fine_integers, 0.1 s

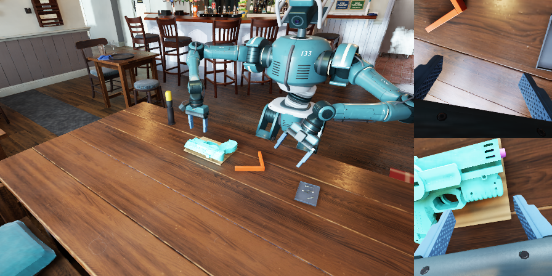R 451 -309 871, 2 5 -100, 1 -100 -5, 77. L 469 155 898, 31 -37 -87, 18 93 -33, 100. Base. Camera 1279 373 1443, -69 -52 -51, -59 80 -3
45087,-30910,87142,-30949,-161,-260,7707,46917,15508,89763,1791,27401,-5118,10024,0,0,0

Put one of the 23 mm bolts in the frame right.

45066,-30909,87153,-30947,-163,-256,7707,48200,18410,88741,2429,28650,-3540,10024,1,-12,-1
